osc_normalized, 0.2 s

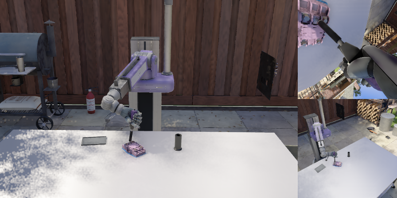R 654 3 164, 75 65 -15, -63 61 -48, 0, tips 36 65 102, 19 31 76, 5 29 74, -8 25 70, -21 27 70. Base. Camera 2155 97 877, -94 -3 -35, -3 100 0

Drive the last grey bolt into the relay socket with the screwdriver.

[0.018, -0.026, -0.005, 0.045, 0.041, 0.008, 1.00, 0.000, 0.000, 0.000, 0.000, 0.000, 0.000, 0.000, 0.000, 0.000, 0.000, 0.000, 0.000, 0.000, 0.000, 0.000, 0.000, 0.000, 0.000]
